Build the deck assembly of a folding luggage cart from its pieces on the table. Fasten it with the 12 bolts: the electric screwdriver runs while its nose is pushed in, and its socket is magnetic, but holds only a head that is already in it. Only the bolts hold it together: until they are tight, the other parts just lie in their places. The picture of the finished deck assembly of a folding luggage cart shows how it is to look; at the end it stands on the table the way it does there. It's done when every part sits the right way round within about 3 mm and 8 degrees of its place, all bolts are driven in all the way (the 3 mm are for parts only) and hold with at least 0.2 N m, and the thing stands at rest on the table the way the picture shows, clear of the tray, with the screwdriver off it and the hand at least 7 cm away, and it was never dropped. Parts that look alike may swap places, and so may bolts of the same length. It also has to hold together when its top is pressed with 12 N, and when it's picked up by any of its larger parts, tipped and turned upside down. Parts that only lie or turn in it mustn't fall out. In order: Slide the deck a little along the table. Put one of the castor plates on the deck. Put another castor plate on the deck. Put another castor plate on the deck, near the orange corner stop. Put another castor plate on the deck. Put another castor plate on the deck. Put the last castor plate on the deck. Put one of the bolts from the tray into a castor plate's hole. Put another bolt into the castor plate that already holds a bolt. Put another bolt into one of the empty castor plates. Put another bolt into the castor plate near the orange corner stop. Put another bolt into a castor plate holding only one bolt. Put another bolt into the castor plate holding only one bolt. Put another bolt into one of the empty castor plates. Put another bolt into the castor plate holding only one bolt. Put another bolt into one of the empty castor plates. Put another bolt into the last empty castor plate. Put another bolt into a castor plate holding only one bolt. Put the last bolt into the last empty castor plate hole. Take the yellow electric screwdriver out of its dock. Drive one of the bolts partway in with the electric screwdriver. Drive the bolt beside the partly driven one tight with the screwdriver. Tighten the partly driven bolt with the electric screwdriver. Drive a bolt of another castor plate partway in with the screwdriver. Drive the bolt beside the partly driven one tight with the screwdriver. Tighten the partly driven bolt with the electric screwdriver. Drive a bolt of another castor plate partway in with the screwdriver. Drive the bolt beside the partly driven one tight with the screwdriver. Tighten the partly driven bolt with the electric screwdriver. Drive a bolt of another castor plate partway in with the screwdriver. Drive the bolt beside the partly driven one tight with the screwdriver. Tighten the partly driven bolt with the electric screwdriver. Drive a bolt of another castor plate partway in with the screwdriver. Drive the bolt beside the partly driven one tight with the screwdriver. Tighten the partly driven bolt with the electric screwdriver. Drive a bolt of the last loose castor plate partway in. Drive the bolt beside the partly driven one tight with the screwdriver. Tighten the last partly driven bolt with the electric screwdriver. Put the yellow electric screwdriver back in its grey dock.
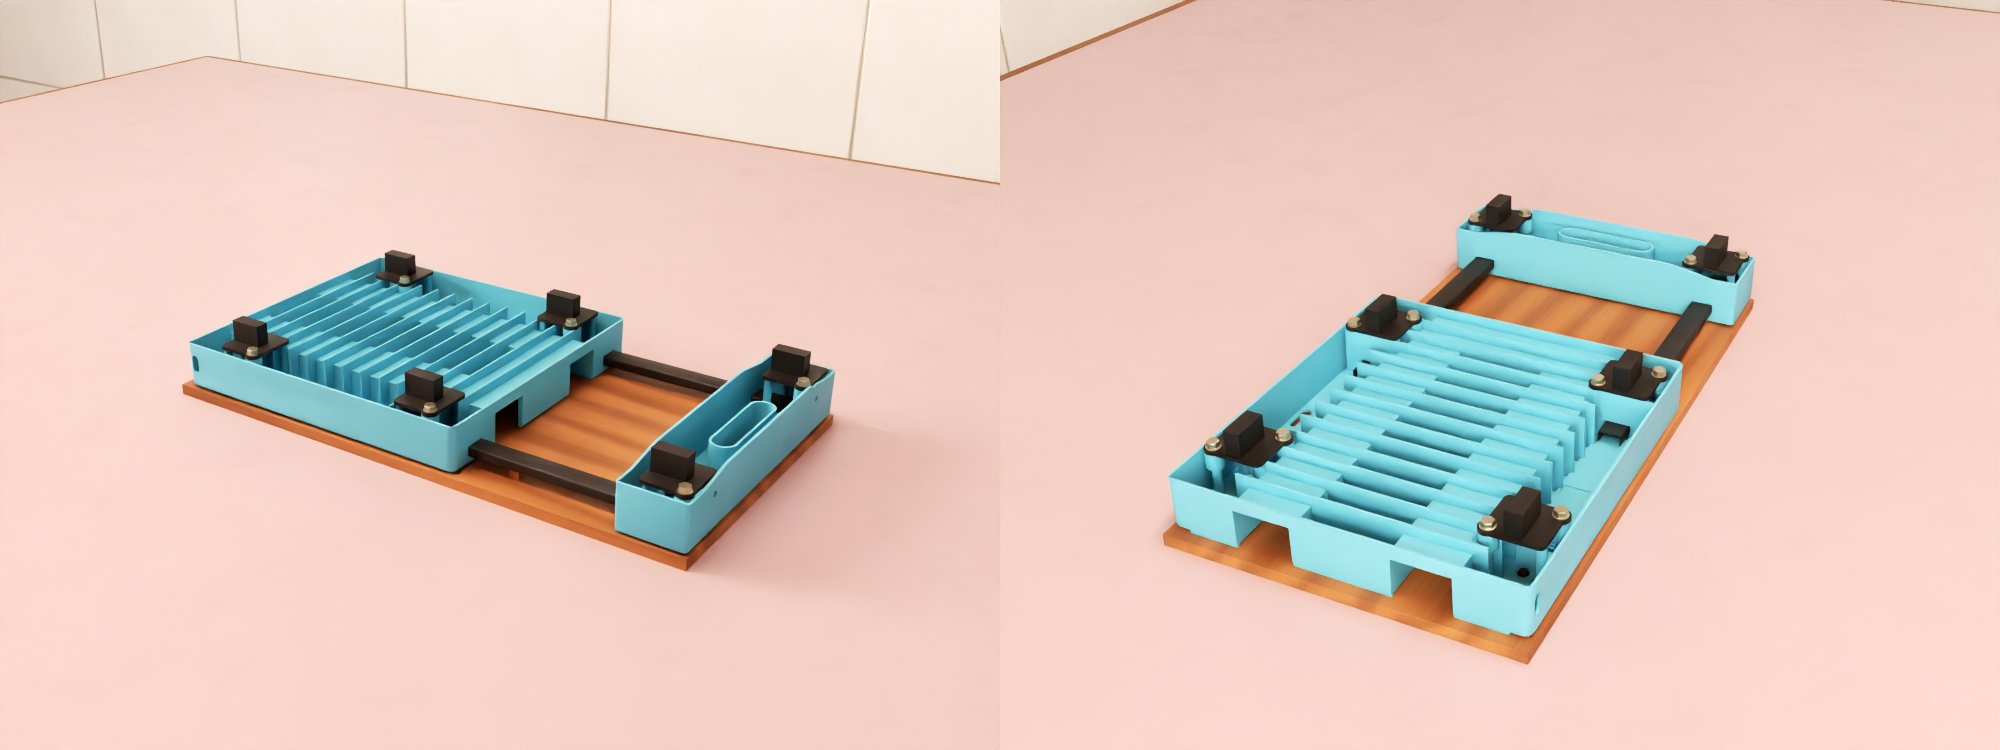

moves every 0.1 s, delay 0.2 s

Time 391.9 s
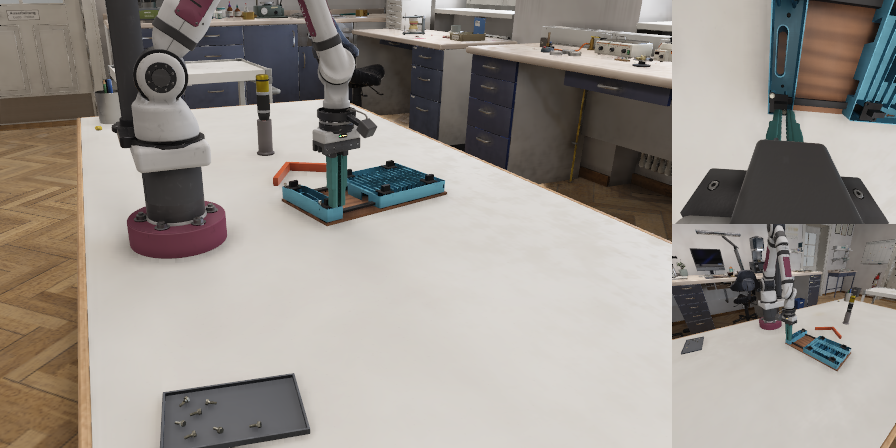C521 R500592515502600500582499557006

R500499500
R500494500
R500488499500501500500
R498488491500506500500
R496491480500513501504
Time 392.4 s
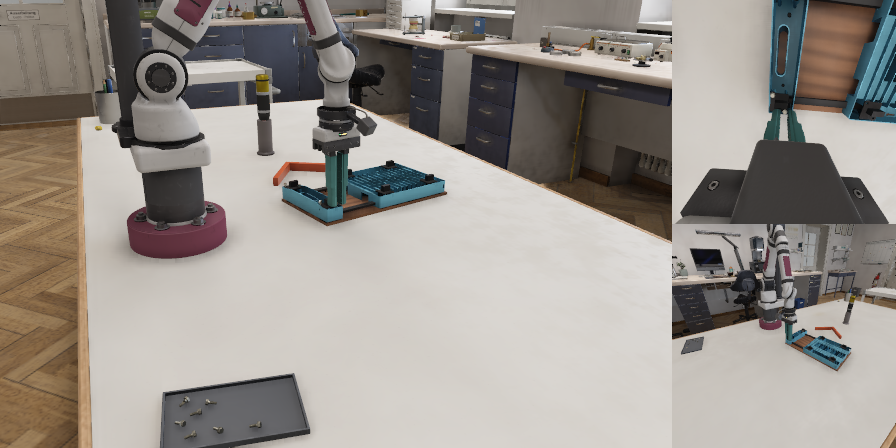C521 R500591514502600499582499557010

R493495466500523500500
R491498454500531500500
R490500448499535500500
R489501447499536501500
R489501446498536501500
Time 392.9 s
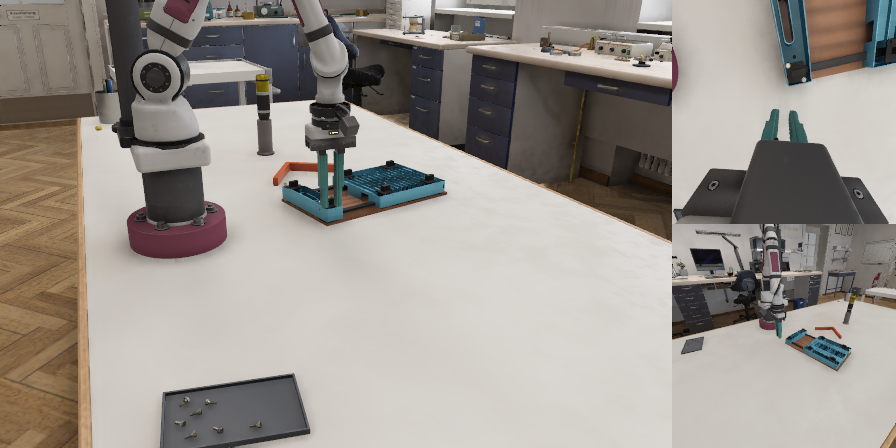C521 R498588501502600500595498530014

R489500445498537501500
R489500445498536501503
R489500445498535500500
R489501445498534501500
R489501445498534501500
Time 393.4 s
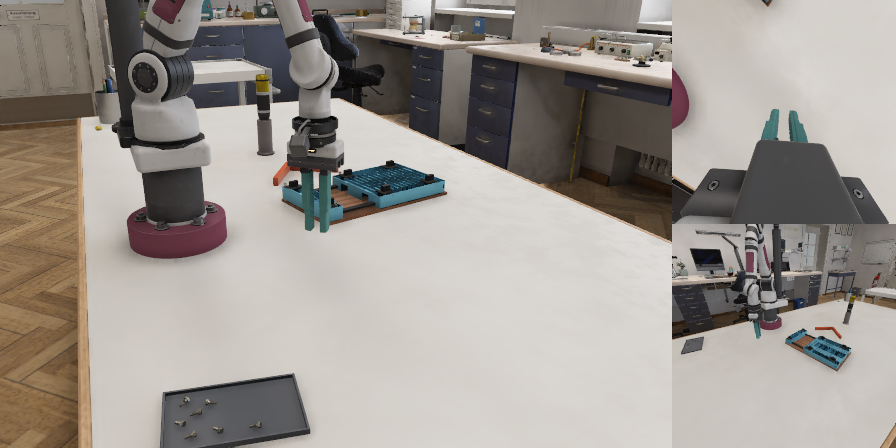C521 R491588471500600500592500460014

R489501445498533501496
R489501445498532501497
R489502445498531501500
R489502445498530501500
R489502445498529501500
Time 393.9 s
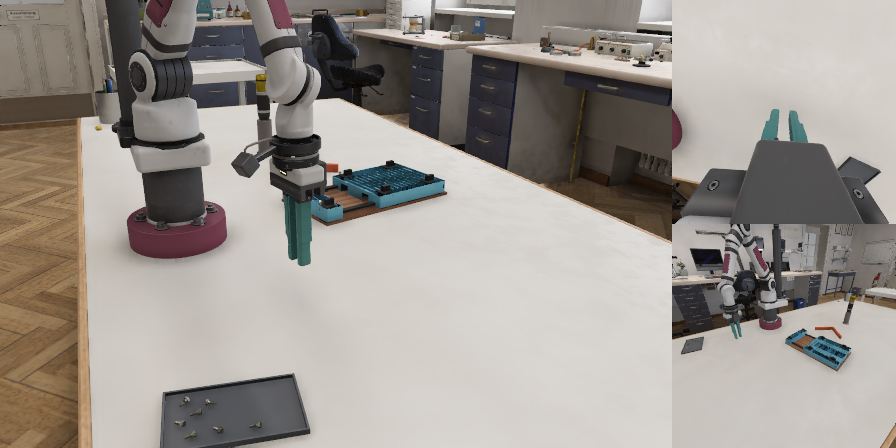C521 R486588443500600501554500416014

R489502445498528501500
R489502445498527501500
R489503445498527501500
R489503445498526500500
R489503445498525500500
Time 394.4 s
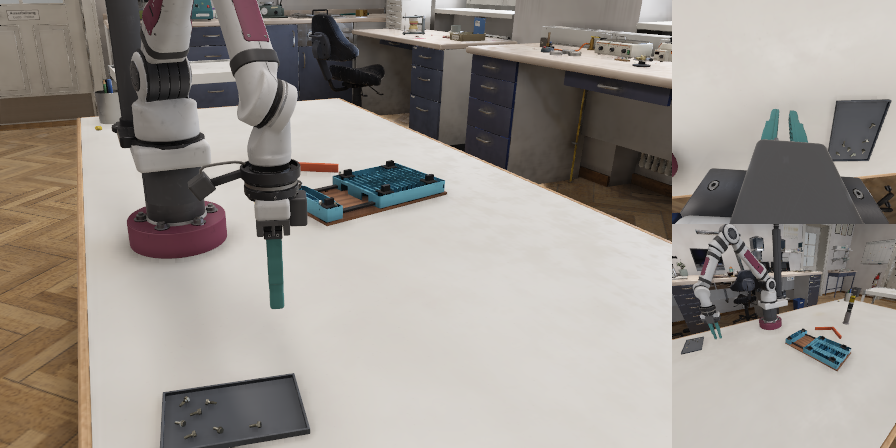C521 R480589415499600501506501400014

R489503445499525500500
R489504445499525501500
R489504445498525501500
R489504447498524500500
R491506457498519500500
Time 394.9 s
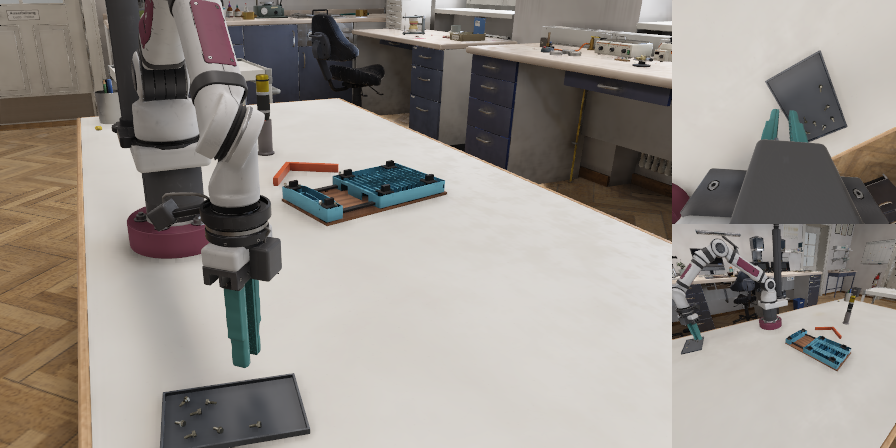C521 R474591387499600502461501408014

R494507469498514500500
R497505483498508500500
R499502493
hold
hold
